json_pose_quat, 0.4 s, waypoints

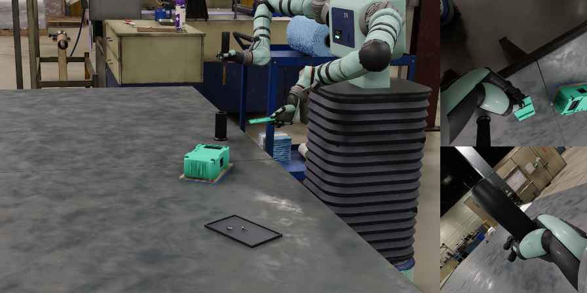R 494 -251 226, 70 71 3, 72 -70 -3, 0, tips 12 50 96, 18 37 102, 3 26 98. L 456 299 103, 94 34 -10, 10 4 99, 0, tips 13 -33 104, 21 -42 106, 6 -44 105. Base. Camera 1116 2154 566, -25 -93 -27, -97 25 3
{"right": {"position": [0.494, -0.251, 0.226], "rotation": [0.289, -0.646, -0.259, -0.657], "gripper": 0.000, "thumb": [0.012, 0.050, 0.096], "index": [0.018, 0.037, 0.102], "middle": [0.003, 0.026, 0.098]}, "left": {"position": [0.456, 0.299, 0.103], "rotation": [0.386, 0.427, 0.608, 0.547], "gripper": 0.000, "thumb": [0.013, -0.033, 0.104], "index": [0.021, -0.042, 0.106], "middle": [0.006, -0.044, 0.105]}, "base": [0.000, 0.000, 0.000]}

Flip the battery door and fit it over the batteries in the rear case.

{"right": {"position": [0.493, -0.252, 0.226], "rotation": [0.289, -0.647, -0.260, -0.656], "thumb": [0.013, 0.062, 0.090], "index": [0.015, 0.026, 0.095], "middle": [0.002, 0.023, 0.096]}, "left": {"position": [0.456, 0.297, 0.104], "rotation": [0.382, 0.427, 0.610, 0.548], "thumb": [0.015, -0.044, 0.101], "index": [0.018, -0.036, 0.103], "middle": [0.004, -0.038, 0.102]}, "base": [0.017, 0.031, 0.000]}
